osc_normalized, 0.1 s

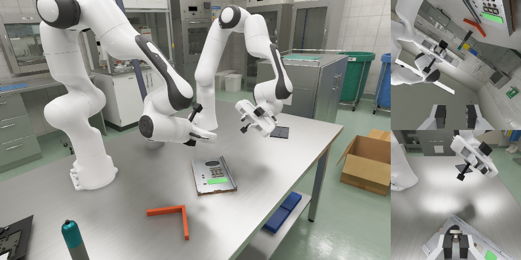R 392 -38 196, 0 91 -42, 100 0 0, 9. L 466 164 193, 0 -100 0, 82 -1 -57, 25. Camera 964 -655 585, -64 65 -41, 73 69 -5

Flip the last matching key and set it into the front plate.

[0.084, -0.003, -0.019, 0.103, 0.138, -0.045, 1.00, -0.003, -0.127, -0.022, 0.000, 0.000, 0.000, 0.38]
